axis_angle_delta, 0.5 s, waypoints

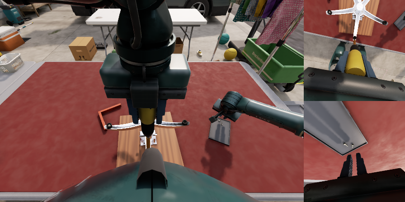R 522 -374 48, 33 -32 -89, 71 70 1, 12. L 262 9 396, -1 1 -100, -1 -100 -1, 34. Base. Head 0 47. Camera 109 0 605, 68 0 -73, 0 -100 0

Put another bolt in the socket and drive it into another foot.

right position: 0.0 0.0 -0.5; rotation: -0.98 -0.18 -0.11 0.3
left position: -0.2 0.0 0.1; rotation: 0.00 0.28 -0.96 0.1; gripper: 0.0
base: 0.0 0.0 0.0
head: 0.1 -0.1
